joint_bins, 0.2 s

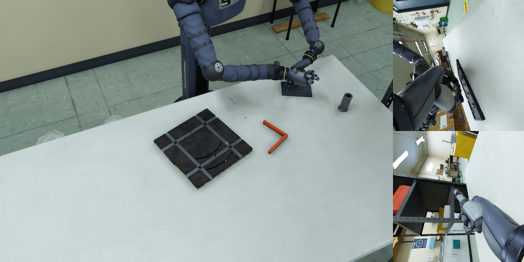R joints 49 9 -95 78 117 46 60, 562 163 195, 33 87 35, 91 -20 -37, 0, tips 66 95 80, 21 38 73, 5 32 65, -11 30 63, -29 43 73. L joints 18 49 -47 84 -52 50 9, 470 171 23, 66 -55 -50, 64 77 0, 0, tips 17 -40 106, 19 -52 108, 7 -44 68, -10 -41 61, -22 -40 55. Torso joints 739. Base. Camera 1246 -1119 1369, -49 41 -77, 64 77 0

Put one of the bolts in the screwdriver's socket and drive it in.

128 128 128 128 128 128 128 0 128 128 128 128 128 128 128 128 128 128 128 128 128 128 128 128 128 128 129 128 128 128 2 128 127 128 128 129 127 128 128 128 128 128 128 128 128 128 128 128 128 128
